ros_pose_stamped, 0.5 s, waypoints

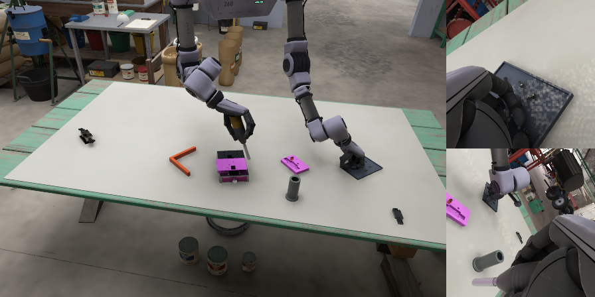R 439 -140 238, 40 10 -91, 17 97 18, 22, tips 15 27 124, 22 65 126, 5 63 125, -12 57 122, -31 59 109. L 474 334 1, -1 -4 -100, -20 -98 4, 1, tips 15 -35 108, 22 -58 109, 5 -44 74, -11 -40 66, -27 -38 59. Base. Camera 1276 -506 827, -77 28 -58, 33 94 1
right_pose: {position: {x: 0.4385, y: -0.1401, z: 0.2375}, orientation: {x: 0.099, y: 0.972, z: 0.071, w: 0.199}}
right_gripper: {position: 0.0224}
right_thumb: {thumb_x: 0.0149, thumb_y: 0.0269, thumb_z: 0.1245}
right_index: {index_x: 0.0221, index_y: 0.0653, index_z: 0.1257}
right_middle: {middle_x: 0.0050, middle_y: 0.0633, middle_z: 0.1252}
right_ring: {ring_x: -0.0117, ring_y: 0.0575, ring_z: 0.1218}
right_little: {little_x: -0.0306, little_y: 0.0593, little_z: 0.1093}
left_pose: {position: {x: 0.4742, y: 0.3340, z: 0.0007}, orientation: {x: 0.995, y: -0.100, z: -0.004, w: 0.019}}
left_gripper: {position: 0.0010}
left_thumb: {thumb_x: 0.0154, thumb_y: -0.0348, thumb_z: 0.1079}
left_index: {index_x: 0.0218, index_y: -0.0577, index_z: 0.1094}
left_middle: {middle_x: 0.0050, middle_y: -0.0437, middle_z: 0.0738}
left_ring: {ring_x: -0.0113, ring_y: -0.0398, ring_z: 0.0658}
left_little: {little_x: -0.0270, little_y: -0.0375, little_z: 0.0594}
base: {forward: 0.0000, left: 0.0000, turn_left: 0.000}

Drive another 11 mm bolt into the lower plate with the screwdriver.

right_pose: {position: {x: 0.4383, y: -0.1405, z: 0.2385}, orientation: {x: 0.100, y: 0.972, z: 0.075, w: 0.200}}
right_gripper: {position: 0.0081}
right_thumb: {thumb_x: 0.0199, thumb_y: 0.0658, thumb_z: 0.1075}
right_index: {index_x: 0.0201, index_y: 0.0394, index_z: 0.1145}
right_middle: {middle_x: 0.0040, middle_y: 0.0527, middle_z: 0.1211}
right_ring: {ring_x: -0.0120, ring_y: 0.0574, ring_z: 0.1219}
right_little: {little_x: -0.0310, little_y: 0.0591, little_z: 0.1093}
left_pose: {position: {x: 0.4737, y: 0.3331, z: -0.0007}, orientation: {x: 0.995, y: -0.100, z: -0.005, w: 0.020}}
left_gripper: {position: 0.0000}
left_thumb: {thumb_x: 0.0165, thumb_y: -0.0390, thumb_z: 0.1068}
left_index: {index_x: 0.0216, index_y: -0.0546, index_z: 0.1085}
left_middle: {middle_x: 0.0050, middle_y: -0.0438, middle_z: 0.0724}
left_ring: {ring_x: -0.0113, ring_y: -0.0399, ring_z: 0.0643}
left_little: {little_x: -0.0270, little_y: -0.0375, little_z: 0.0574}
base: {forward: 0.0000, left: 0.0001, turn_left: 0.000}
